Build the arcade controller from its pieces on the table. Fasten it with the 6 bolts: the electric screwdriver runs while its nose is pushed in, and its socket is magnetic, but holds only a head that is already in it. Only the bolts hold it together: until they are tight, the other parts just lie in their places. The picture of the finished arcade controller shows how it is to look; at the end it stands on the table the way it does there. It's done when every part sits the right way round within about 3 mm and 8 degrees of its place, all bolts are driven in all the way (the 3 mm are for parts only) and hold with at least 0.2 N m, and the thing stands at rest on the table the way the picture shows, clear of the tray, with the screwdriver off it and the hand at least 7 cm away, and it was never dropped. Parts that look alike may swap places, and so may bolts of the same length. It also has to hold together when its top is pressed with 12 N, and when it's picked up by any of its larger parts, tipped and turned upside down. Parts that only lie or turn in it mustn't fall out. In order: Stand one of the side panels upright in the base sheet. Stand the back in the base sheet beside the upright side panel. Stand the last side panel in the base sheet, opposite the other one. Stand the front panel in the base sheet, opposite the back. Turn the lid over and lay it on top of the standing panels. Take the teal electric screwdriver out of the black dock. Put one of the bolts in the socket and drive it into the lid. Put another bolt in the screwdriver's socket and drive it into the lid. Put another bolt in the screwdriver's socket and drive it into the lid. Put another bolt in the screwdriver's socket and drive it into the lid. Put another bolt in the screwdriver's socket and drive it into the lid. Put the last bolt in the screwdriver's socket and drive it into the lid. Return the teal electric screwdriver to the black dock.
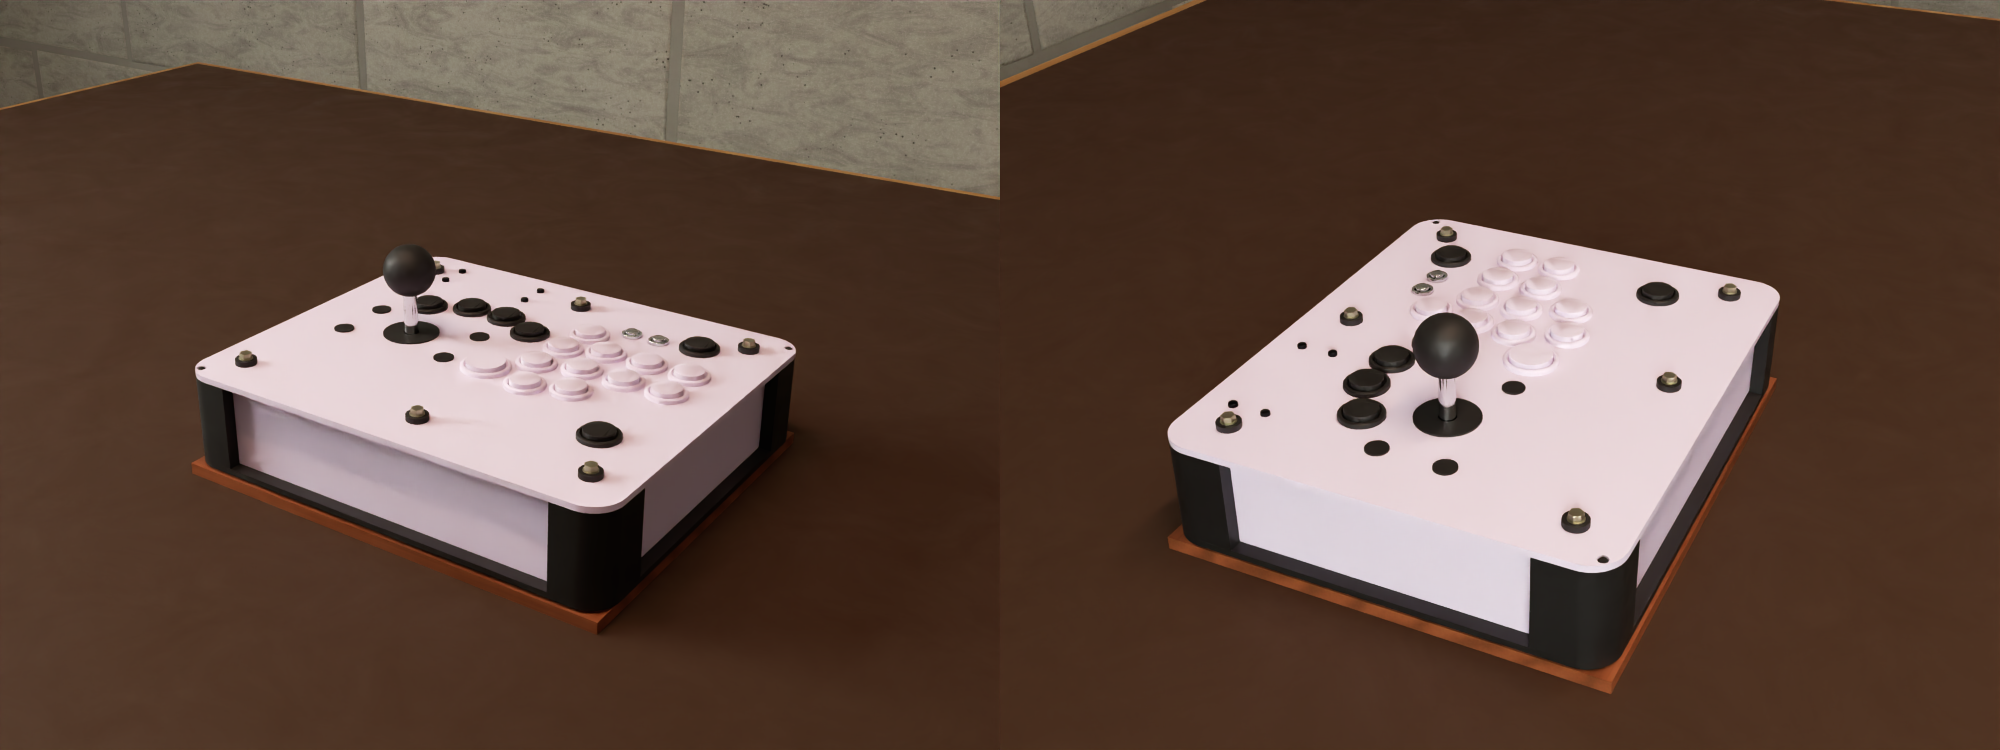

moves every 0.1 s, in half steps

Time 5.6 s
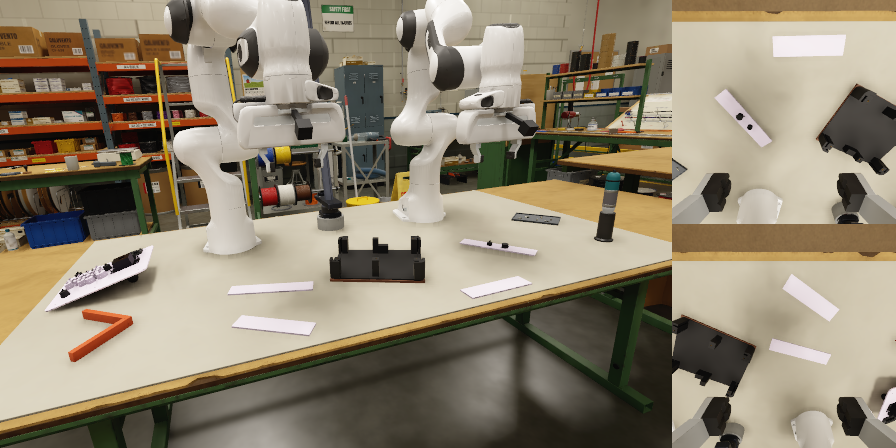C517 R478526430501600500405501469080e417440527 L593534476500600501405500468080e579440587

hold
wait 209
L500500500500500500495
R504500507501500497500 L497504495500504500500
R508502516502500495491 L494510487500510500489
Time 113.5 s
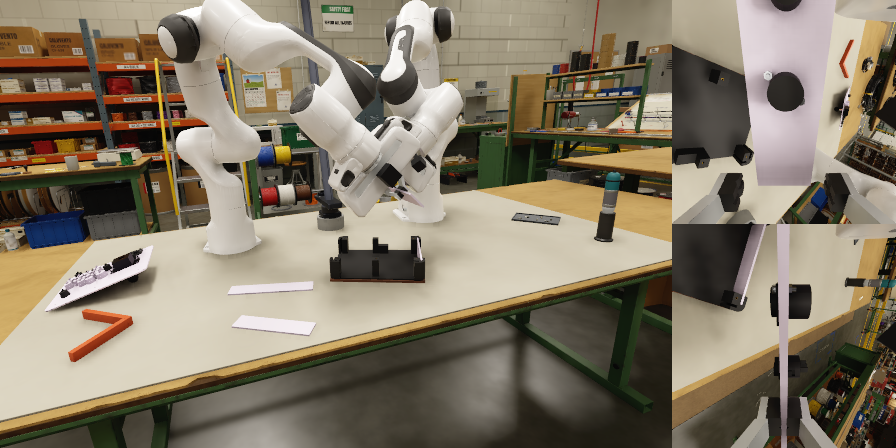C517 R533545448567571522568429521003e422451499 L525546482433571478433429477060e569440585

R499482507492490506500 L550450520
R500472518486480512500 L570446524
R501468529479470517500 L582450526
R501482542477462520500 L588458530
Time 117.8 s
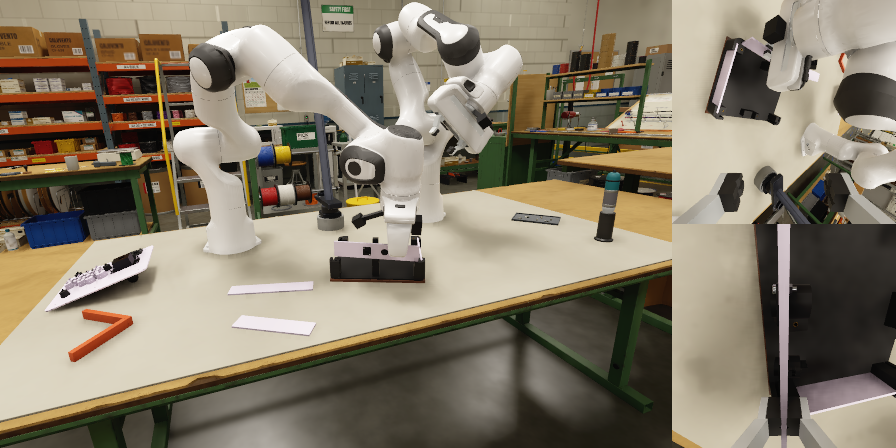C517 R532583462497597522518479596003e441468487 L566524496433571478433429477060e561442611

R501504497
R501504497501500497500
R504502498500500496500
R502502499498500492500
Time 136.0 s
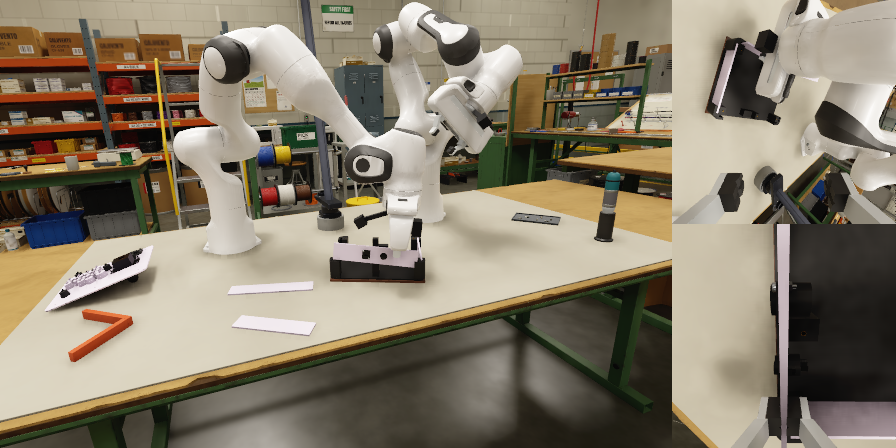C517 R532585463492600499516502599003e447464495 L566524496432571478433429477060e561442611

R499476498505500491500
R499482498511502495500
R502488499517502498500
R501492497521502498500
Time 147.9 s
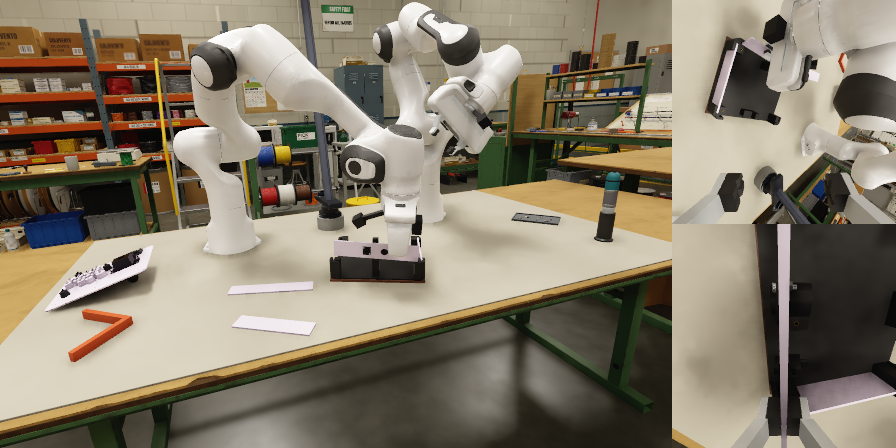C517 R532583461497598522518479596003e442467488 L566524496433571478433429477060e561442611

R502506499
R502504499501500497500
R504504498500500496500
R504502498499500494500
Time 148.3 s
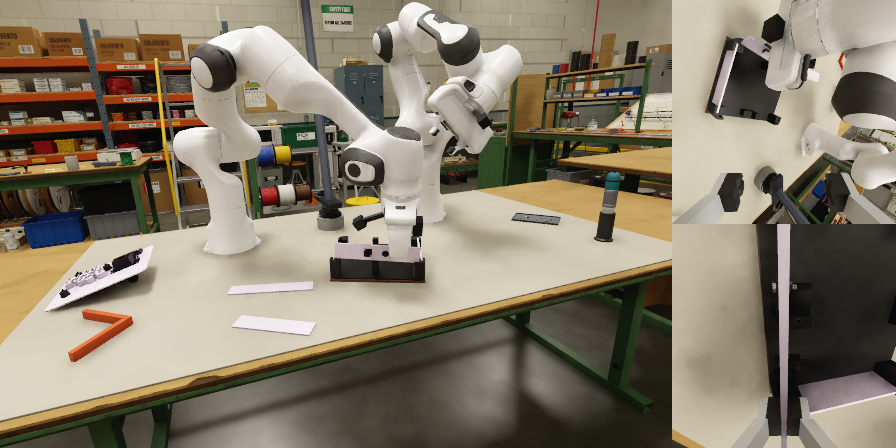C517 R533583461499598522517478596003e442468487 L566524496433571478433429477060e561442611

R499502498496500493500
R499502498494500492500
R500502500489498496500
R501500502487498500500
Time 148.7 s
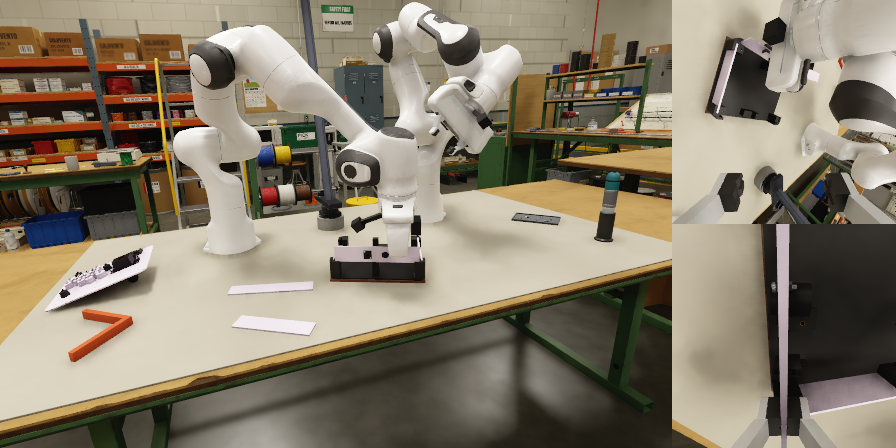C517 R533584461503598518516482597003e441467488 L566524496432571478433429477060e561442611

R501500502486500503500
R501500502486500503500
R501502502487500502500
R502502504487500502500
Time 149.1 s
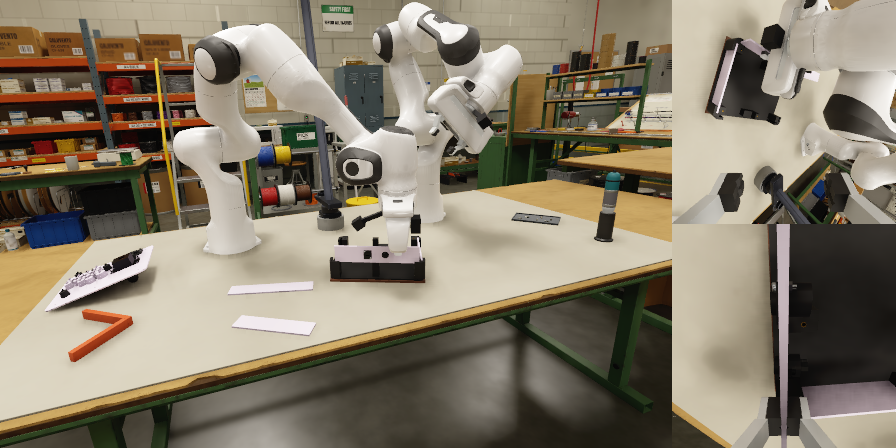C517 R533584462501600507516493599003e443465492 L566524496433571478433429477060e561442611

R502500504487500502500
R502498504489500501500
R501500502493498499500
R501502502496500500500
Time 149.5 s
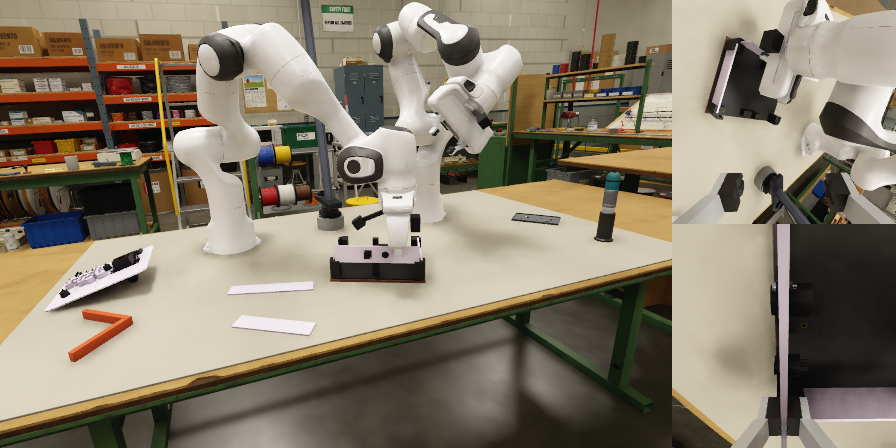C517 R533584462501600500515500599003e444463494 L566524496433571478433429477060e561442611

R501504502
R501508502
R500508500
R500506500
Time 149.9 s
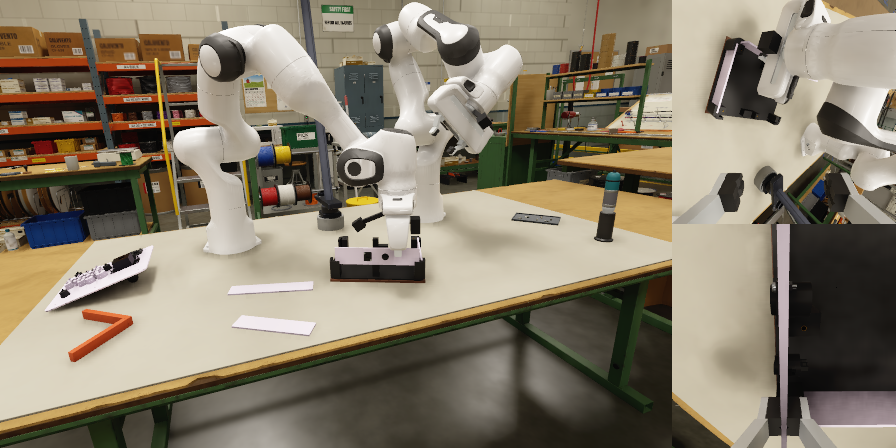C517 R533586463500600499516501599003e445464494 L566524496433571478433429477060e561442611

hold
hold
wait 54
R500502500
R500508500
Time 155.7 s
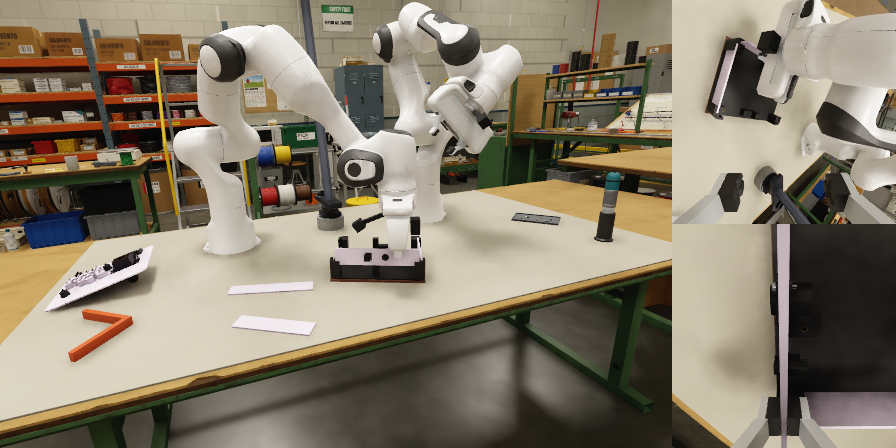C517 R533586463500600499516501599003e445464494 L566524496433571478433429477060e561442611

R500514500
R500520500
R500524500
R500524500
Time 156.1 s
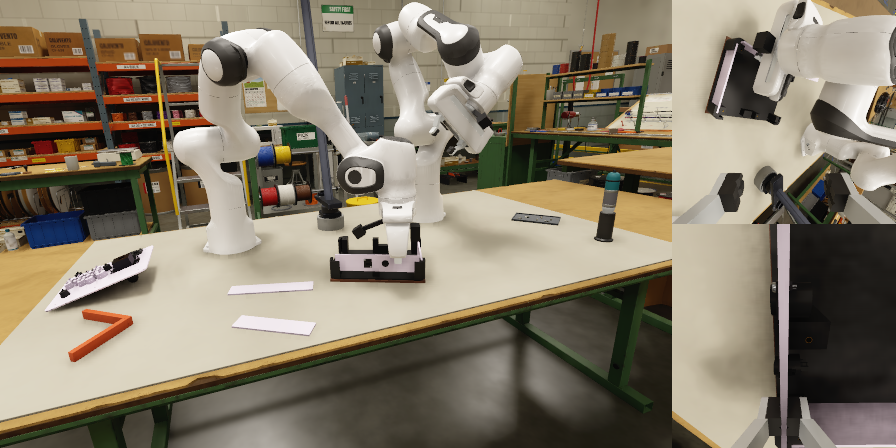C517 R533591463500600499516501599003e447466493 L566524496433571478433429477060e561442611

R498522501
R498518501
R500512500
R500508500
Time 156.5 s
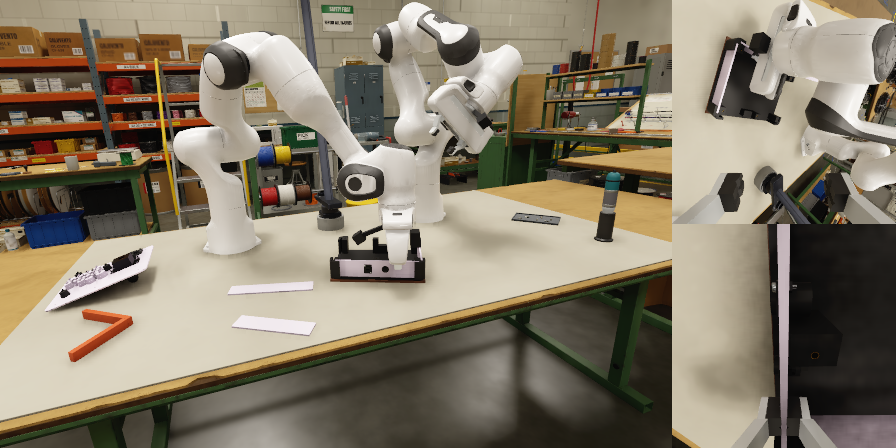C517 R533594463500600499516501599003e448468491 L566524496433571478433429477060e561442611

R500506500500500500519
hold
hold
hold
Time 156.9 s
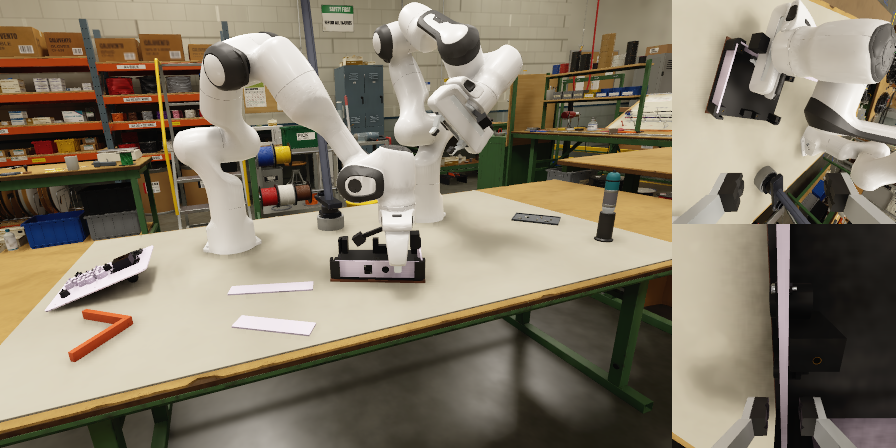C517 R533595463500600499516501599022e448469491 L566524496433571478433429477060e561442611

hold
hold
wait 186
R500496500
R500486500
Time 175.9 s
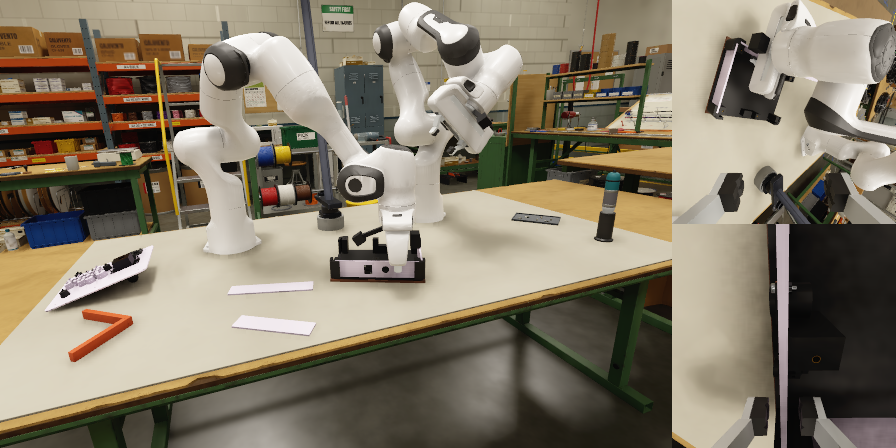C517 R533594463500600499516501599022e448469491 L566524496433571478433429477060e561442611

R500468500500500500505
R502442499e484466526
R501420497500506500506
R496402493500518500500
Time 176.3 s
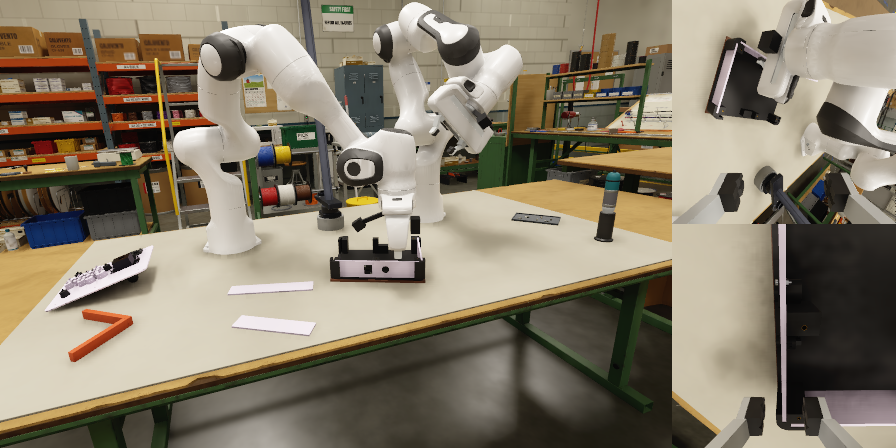C517 R533583462501600499517501598028e445462496 L566524496432571478433429477060e561442611

R488396490501532502506
R485394487501546502500
R482398486501554502507
R480400483500558500500
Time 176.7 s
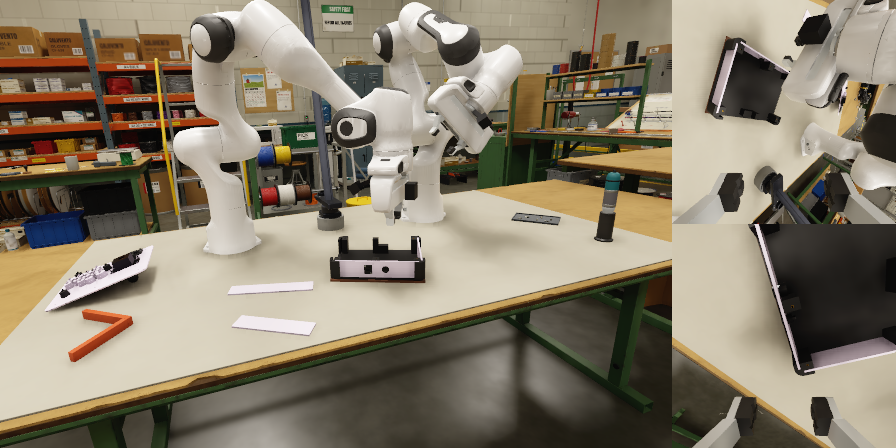C517 R530561460500600499547501588041e437452506 L566524496432570478433429477060e561442611

R482400482500558500504
R481404480501558502500
R480410477501558502504
R474416475501560502500
